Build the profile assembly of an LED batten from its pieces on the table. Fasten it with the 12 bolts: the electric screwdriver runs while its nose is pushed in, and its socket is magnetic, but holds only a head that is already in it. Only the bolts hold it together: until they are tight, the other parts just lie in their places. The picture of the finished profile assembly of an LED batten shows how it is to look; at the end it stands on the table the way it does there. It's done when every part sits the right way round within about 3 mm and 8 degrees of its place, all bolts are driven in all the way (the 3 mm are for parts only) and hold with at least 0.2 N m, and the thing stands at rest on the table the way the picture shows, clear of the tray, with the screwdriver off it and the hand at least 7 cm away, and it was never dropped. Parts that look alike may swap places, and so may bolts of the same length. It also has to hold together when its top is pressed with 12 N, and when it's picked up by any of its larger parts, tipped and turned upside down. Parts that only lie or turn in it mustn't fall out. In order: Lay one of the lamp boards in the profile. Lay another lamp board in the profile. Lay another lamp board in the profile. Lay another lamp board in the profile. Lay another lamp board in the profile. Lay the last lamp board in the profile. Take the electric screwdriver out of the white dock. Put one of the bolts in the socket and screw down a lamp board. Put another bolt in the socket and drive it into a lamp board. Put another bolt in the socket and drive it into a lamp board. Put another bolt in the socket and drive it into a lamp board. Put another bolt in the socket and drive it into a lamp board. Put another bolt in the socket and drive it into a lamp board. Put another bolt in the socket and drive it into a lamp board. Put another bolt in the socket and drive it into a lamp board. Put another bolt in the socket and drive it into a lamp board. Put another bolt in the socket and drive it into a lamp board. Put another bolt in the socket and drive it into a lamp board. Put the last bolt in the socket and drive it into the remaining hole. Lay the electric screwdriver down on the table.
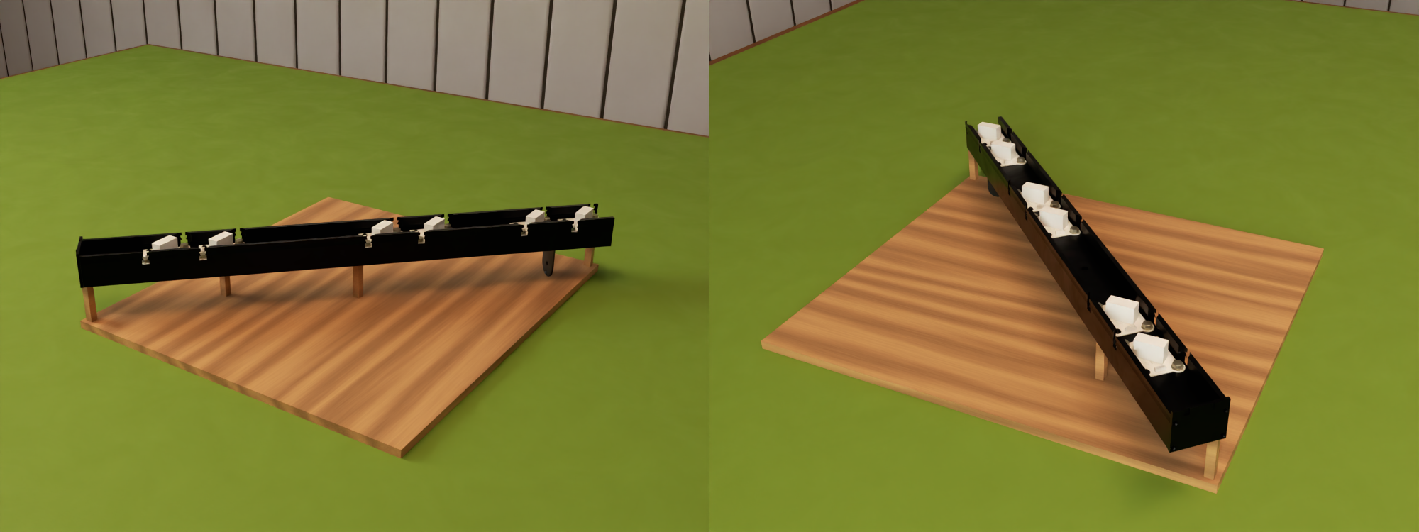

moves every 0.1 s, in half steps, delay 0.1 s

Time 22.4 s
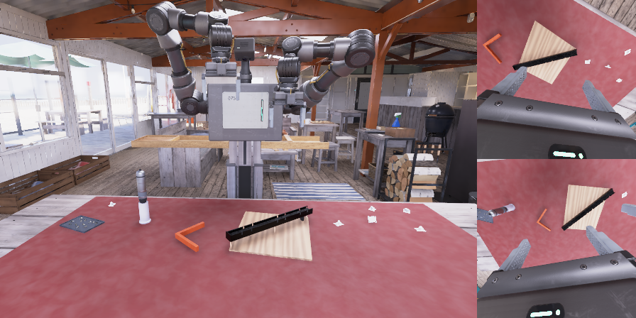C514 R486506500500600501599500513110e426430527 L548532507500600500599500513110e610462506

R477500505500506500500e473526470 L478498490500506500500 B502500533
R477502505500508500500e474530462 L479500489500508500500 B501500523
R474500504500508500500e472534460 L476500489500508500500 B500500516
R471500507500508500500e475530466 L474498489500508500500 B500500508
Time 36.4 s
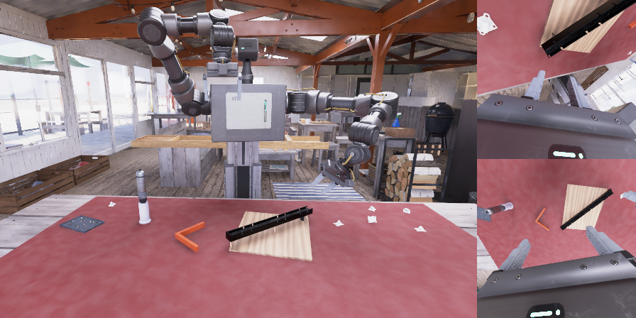C514 R484507499500600500599500512110e422441508 L581599506447575540416448486040e648517525

L525550501546454485496
L525550501546454482500
L527550500548456481495
L527550500550456481500
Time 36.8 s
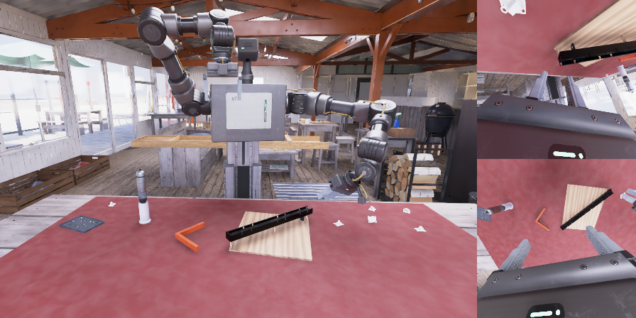C514 R484507499500600500599500512110e422441508 L587609506441567545423468445031e646525523

L524550500546462482497
L520550501538470485500
L514548501526480490500
L507546502
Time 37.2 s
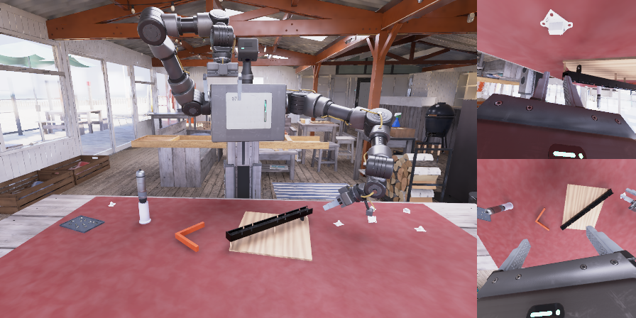C514 R484507499500600500599500512110e422441508 L592619506436560549437496422028e640534519

L501534501503496497500
L500518500
hold
L500500500
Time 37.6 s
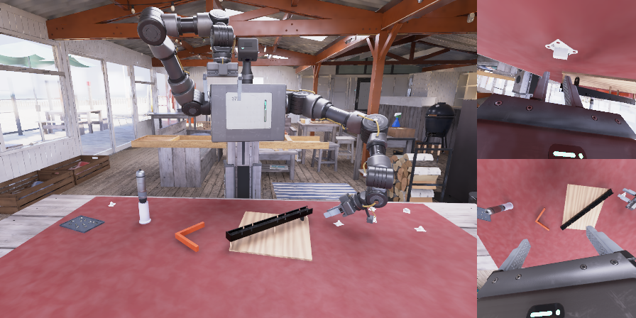C514 R484507499500600500599500512110e422441508 L592625506436559549440500420028e638537518

hold
hold
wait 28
L500500500500500497500
L504500499495498488500
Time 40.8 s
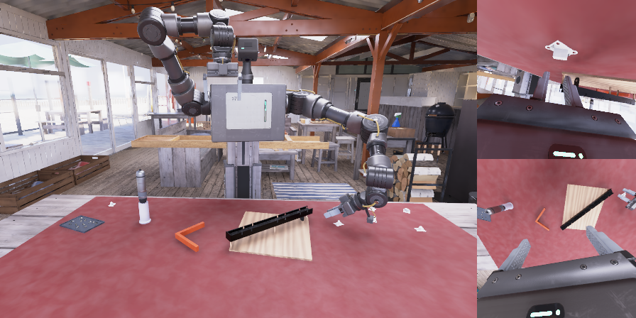C514 R484507499500600500599500512110e422441508 L592625506436559549440500420028e638537519

L509498495487494477500
L516494491479490465500e550464544
L520492487474488456500
L522490486470486452500
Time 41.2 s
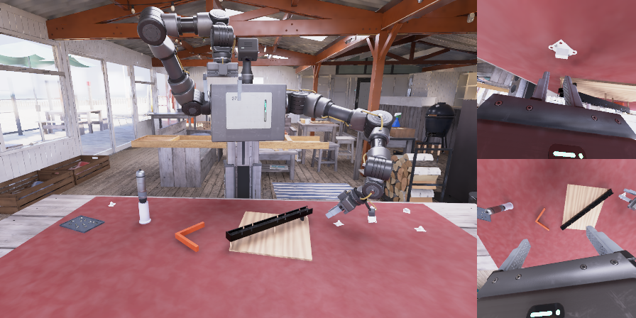C514 R485506499500600500599500511110e422441508 L595624505449577537444503417028e646531526

L523490484470486449500
L525488483469484447500
L526488484470486449500
L523488487473488455500
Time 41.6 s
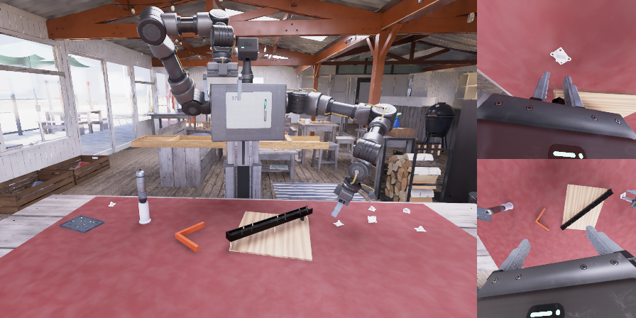C514 R484507499500600500599500511110e422441508 L600622502477596515454502411028e651525531

L520488490478490461500
L515492492483492469500
L510494493488494478500
hold
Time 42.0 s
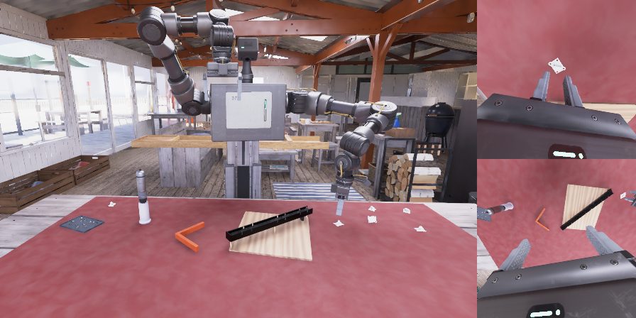C514 R484507499500600500599500512110e422441508 L603620500498600501460500408028e650523528

hold
hold
hold
hold
hold
hold
hold
hold
hold
L500500500
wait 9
L500512500
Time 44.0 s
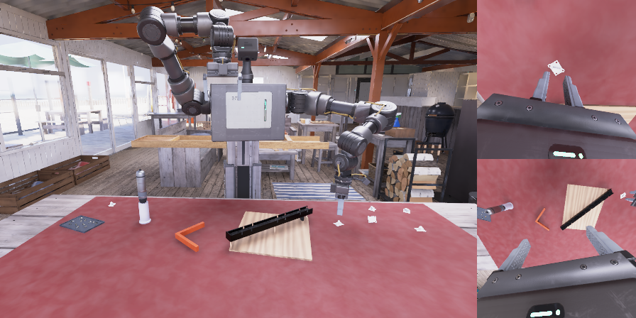C514 R484507499500600500599500512110e422441508 L603620500500600500461500408028e649523528

L499528501
L499540501499498499500e492520494
L499542501
L500534500
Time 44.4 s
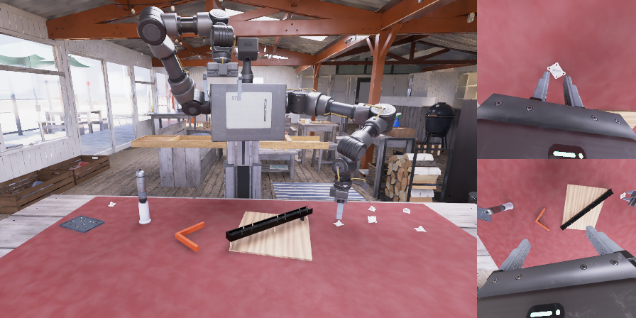C514 R484507499500600500599500512110e422441508 L603627500500600500461500408028e648527527

L500526503
L500514500
L500504500
L500500500
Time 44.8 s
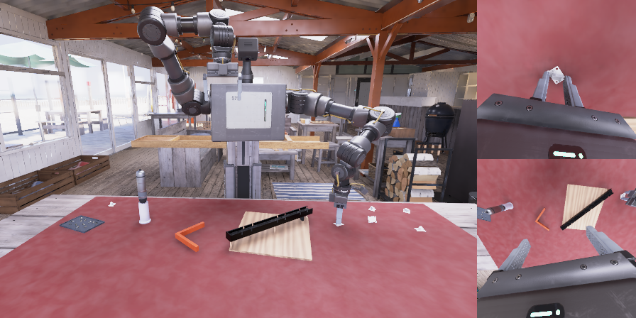C514 R484507499500600500599500512110e422441508 L603630500500600500461500408028e647529527

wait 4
L500500500500500500497
L500500500500500500496
L500500500500500500509
L500500500500500500497
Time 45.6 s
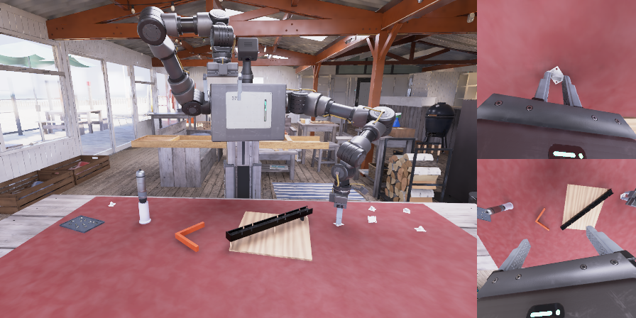C514 R484507499500600500599500512110e422441508 L603630500500600500461500408024e648529527

hold
L500500500500500500497
L500498500500500500497
hold
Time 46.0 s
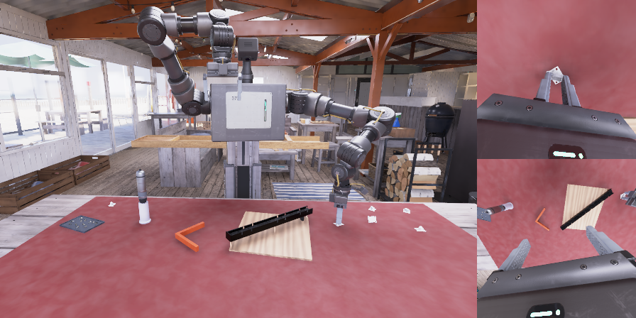C514 R484507499500600500599500512110e422441508 L603630500500600500461500408020e648529527

hold
L500500500500500500497
hold
hold
L499500501500500500496
L499500501500500500509
hold
L500500500
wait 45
R497502497500502500500 L500498500
R489510485500512497500e486504502 L500488500
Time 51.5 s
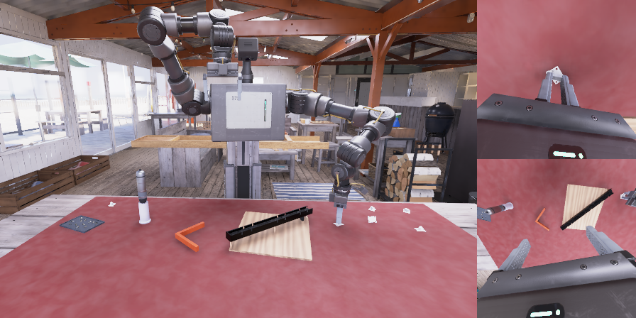C514 R484507499500600500599500511110e422441508 L603630500500600500461500408018e648529527

R479520468502524496495e470506506 L500476500
R464532446503540492500e456508511 L494462500
R453540430505550490493e450510513 L490456501500504500500
R447548418506558489500e451512512 L487464501501518499500
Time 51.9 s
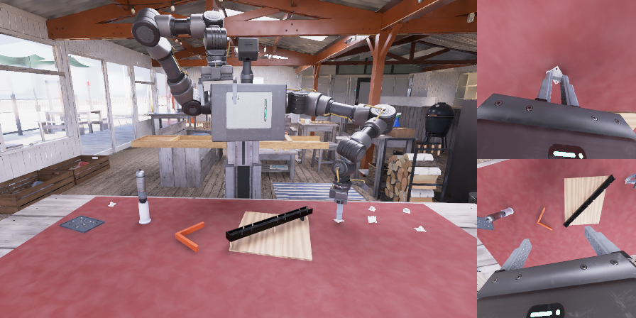C514 R478512490505600502599495487101e414443509 L602624500500600499461499408018e648525527

R446550417506560489496e457514506 L489478502501532499500
R448550415509560489500 L489488502501542501500
R446552414509562489497e460544477 L490490504501546501500
R446552414510562491500 L487490504500544500500
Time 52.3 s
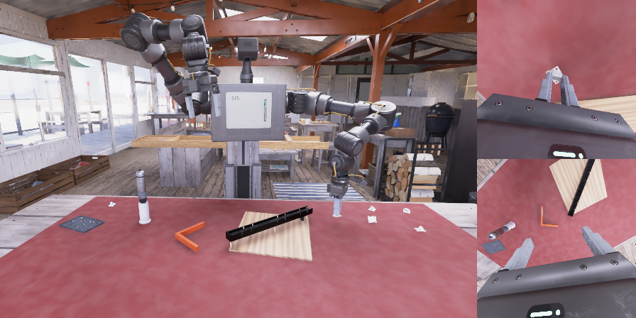C514 R467522473514599504584491447094e406449508 L600620501500600500438500421018e648523525

R443552416512560492495 L484490503500544500500
R434552425513562491500 L483490505500544500500
R428554436516566491496 L483490505500546500500
R419556455519566491500 L483490505500544500500
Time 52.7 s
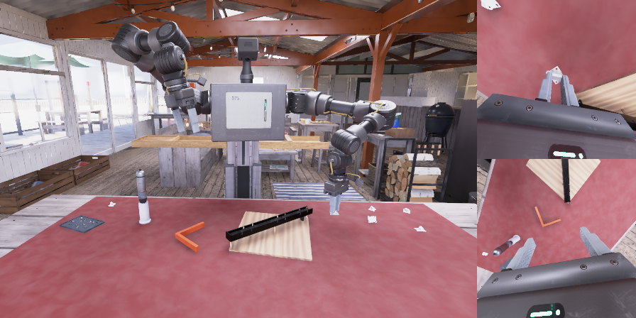C514 R455533458522597506554493416085e399459503 L597618501500600500417500444018e646522523

R412556472519566491496 L484488503500544500500e489488485
R406554491520564493500 L484490503500544500500
R403554507520562493496 L481490506500546500500
R403554515522558494500e429548532 L481490506500544500500
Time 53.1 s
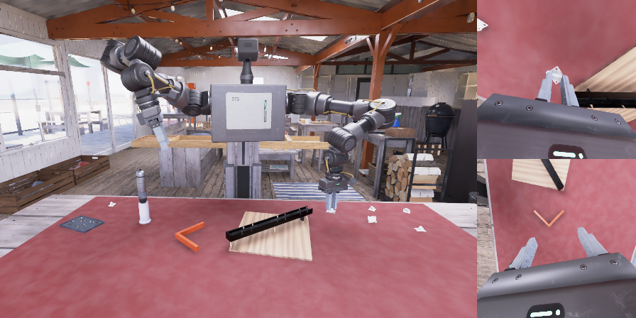C514 R437544455531595508512505401077e386472505 L594616502500600500404500472018e644520521

R404554517523556493497 L483490505500544500500
R404554517524556494500 L484490503500544500500
R404556519527556494496 L484492503500546500500
R407554522529556496500 L484490503500544500500
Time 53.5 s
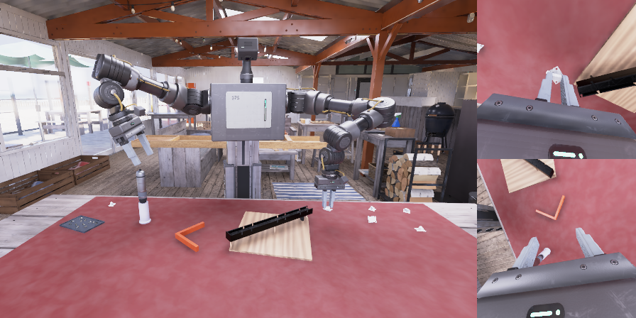C514 R417555458539591510474522406070e374482512 L590614503500600500400500503018e642519518

R408552527529556496496 L483490505500544500500
R409554534530556497500 L483490505500544500500
R412554540530554497496 L483490505500544500500
R414554548531554496500 L484490503500544500500
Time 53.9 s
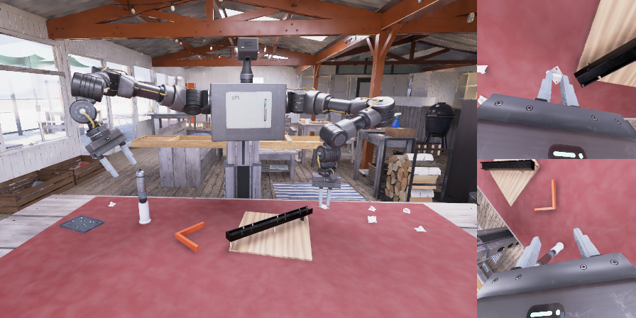C514 R399566465546588512443540429062e367491518 L587613504500600500406500533018e640518516

R417552554533554495496 L484490503500546500500e488488487
R419552557534552496500 L483490505500546500500
R421554558536550498496 L483490505501544501500
R421554558537550499500 L483492505501544501500
